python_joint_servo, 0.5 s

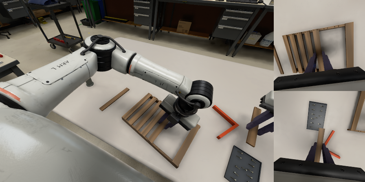R joints 102 47 -112 87 -81 77 -128, 516 -297 94, 0 0 -100, 26 97 0, 24. L joints 86 9 -101 96 -99 91 74, 401 30 39, 5 21 -98, -25 -94 -22, 24. Torso joints 312. Base. Head 27 48. Camera 140 36 520, 59 31 -74, 46 -89 0
right.servo_j([1.776, 0.827, -1.954, 1.516, -1.417, 1.350, -2.239])
right.gripper.move(0.024)
left.servo_j([1.498, 0.154, -1.759, 1.677, -1.724, 1.592, 1.285])
left.gripper.move(0.024)
torso.move(0.312)
base.move(0.000, 0.000, 0.000)
head.move(0.477, 0.838)

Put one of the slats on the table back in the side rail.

right.gripper.move(0.000)
left.servo_j([1.499, 0.151, -1.759, 1.673, -1.722, 1.594, 1.285])
left.gripper.move(0.039)
